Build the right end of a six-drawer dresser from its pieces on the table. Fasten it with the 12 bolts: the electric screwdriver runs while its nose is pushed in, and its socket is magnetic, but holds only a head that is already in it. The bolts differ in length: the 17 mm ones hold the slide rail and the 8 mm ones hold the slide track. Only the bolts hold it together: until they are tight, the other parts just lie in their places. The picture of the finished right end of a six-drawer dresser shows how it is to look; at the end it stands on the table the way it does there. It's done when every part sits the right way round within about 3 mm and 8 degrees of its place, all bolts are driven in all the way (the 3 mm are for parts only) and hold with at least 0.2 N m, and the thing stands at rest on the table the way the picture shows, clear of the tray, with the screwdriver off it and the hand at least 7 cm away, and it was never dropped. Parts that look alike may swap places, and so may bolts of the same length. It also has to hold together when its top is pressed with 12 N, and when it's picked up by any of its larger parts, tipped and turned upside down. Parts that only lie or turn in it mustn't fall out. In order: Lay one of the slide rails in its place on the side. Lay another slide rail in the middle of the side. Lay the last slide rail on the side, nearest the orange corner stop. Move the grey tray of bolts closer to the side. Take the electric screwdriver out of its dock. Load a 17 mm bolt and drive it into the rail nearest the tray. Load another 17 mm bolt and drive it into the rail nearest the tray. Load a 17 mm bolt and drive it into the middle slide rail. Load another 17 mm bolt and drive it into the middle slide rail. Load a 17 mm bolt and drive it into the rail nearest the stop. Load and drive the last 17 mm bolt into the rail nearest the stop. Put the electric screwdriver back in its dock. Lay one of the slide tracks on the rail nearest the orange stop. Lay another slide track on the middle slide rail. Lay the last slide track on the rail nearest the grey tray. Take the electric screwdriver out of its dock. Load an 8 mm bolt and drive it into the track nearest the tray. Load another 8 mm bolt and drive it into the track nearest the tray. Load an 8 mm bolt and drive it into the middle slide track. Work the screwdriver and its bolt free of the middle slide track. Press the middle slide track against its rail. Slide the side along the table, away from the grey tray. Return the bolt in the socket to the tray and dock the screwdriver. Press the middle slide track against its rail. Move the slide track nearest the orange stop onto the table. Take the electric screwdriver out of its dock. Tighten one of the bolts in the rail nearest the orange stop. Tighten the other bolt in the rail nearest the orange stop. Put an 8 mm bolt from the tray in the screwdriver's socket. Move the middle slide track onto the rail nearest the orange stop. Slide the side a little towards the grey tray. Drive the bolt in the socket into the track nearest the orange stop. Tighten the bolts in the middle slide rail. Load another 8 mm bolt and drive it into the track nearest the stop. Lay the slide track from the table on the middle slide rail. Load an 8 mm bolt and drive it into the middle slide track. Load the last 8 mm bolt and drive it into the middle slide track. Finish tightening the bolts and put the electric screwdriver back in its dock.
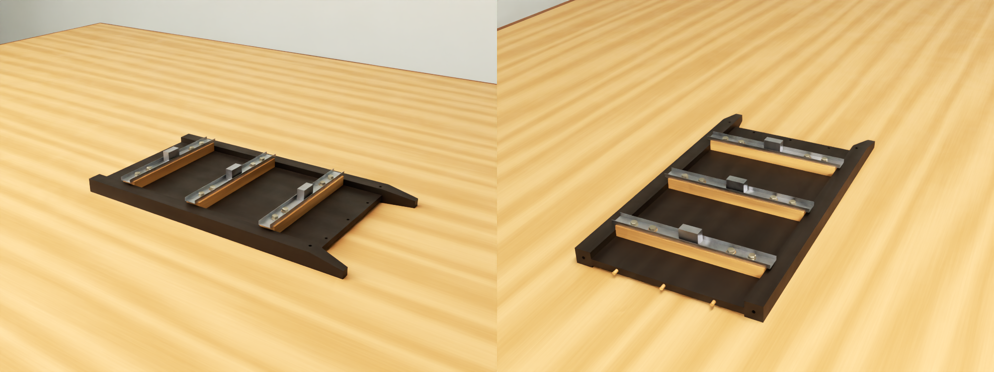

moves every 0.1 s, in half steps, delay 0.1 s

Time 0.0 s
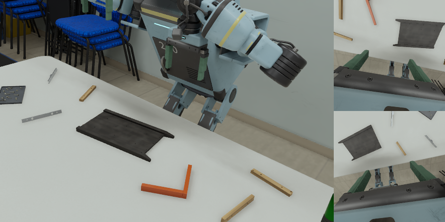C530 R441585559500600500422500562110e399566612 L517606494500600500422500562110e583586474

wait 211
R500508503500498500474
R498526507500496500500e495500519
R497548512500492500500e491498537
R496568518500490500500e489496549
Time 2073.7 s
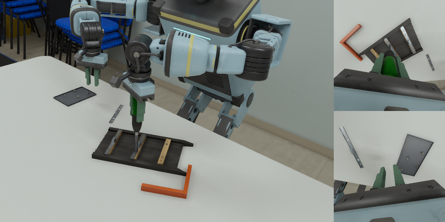C530 R434656564500600500402500519022e411595637 L484638476500600500448499585031e561584473

hold
hold
hold
hold
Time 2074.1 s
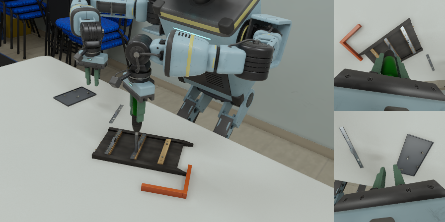C530 R434656564500600500402500519022e411595637 L484638476500600500448499585031e561584473

hold
hold
hold
hold
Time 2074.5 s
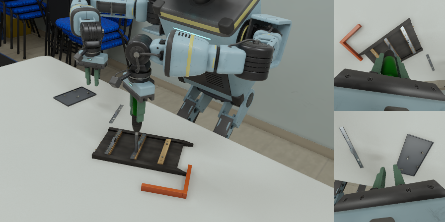C530 R434656564500600500402500519022e411595637 L484638476500600500448499585031e561584473

hold
hold
hold
hold
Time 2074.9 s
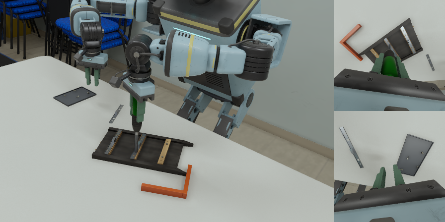C530 R434656564500600500402500519022e411595637 L484638476500600500448499585031e561584473

hold
hold
hold
hold
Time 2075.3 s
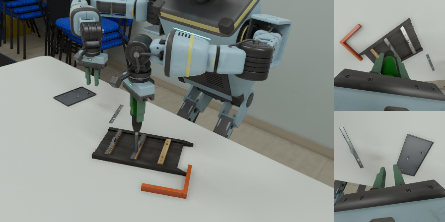C530 R434656564500600500402500519022e411595637 L484638476500600500448499585031e561584473

hold
hold
hold
hold
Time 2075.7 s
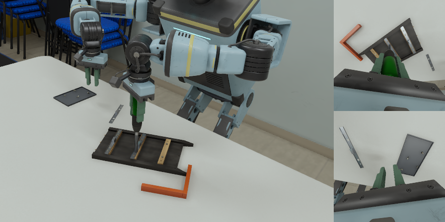C530 R434656564500600500402500519022e411595637 L484638476500600500448499585031e561584473

hold
hold
hold
hold
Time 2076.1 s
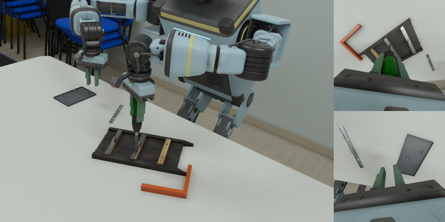C530 R434656564500600500402500519022e411595637 L484638476500600500448499585031e561584473

hold
hold
hold
hold
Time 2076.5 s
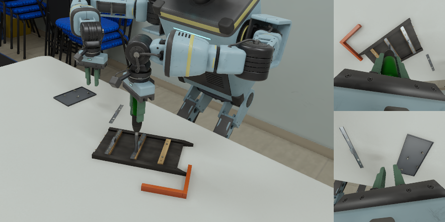C530 R434656564500600500402500519022e411595637 L484638476500600500448499585031e561584473

hold
hold
hold
hold
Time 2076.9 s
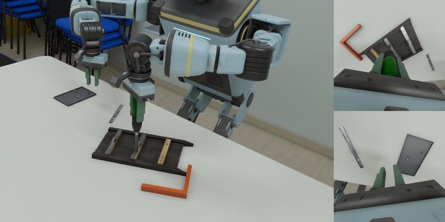C530 R434656564500600500402500519022e411595637 L484638476500600500448499585031e561584473

hold
hold
hold
hold
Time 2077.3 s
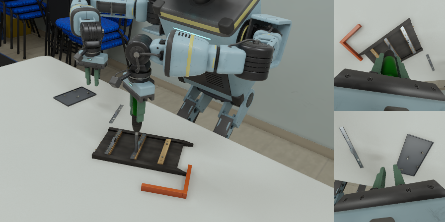C530 R434656564500600500402500519022e411595637 L484638476500600500448499585031e561584473

hold
hold
hold
hold
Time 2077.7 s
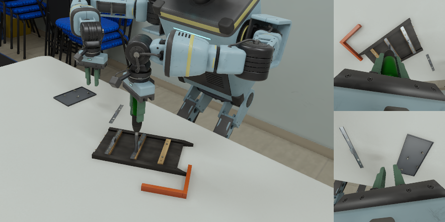C530 R434656564500600500402500519022e411595637 L484638476500600500448499585031e561584473

hold
hold
hold
hold
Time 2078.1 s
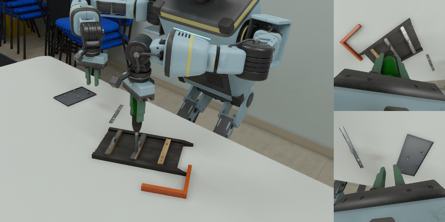C530 R434656564500600500402500519022e411595637 L484638476500600500448499585031e561584473

hold
hold
hold
hold
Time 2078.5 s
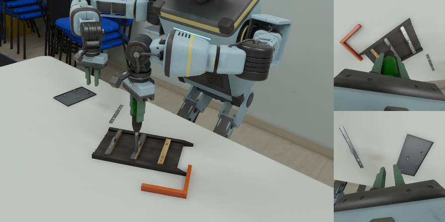C530 R434656564500600500402500519022e411595637 L484638476500600500448499585031e561584473

hold
hold
hold
hold
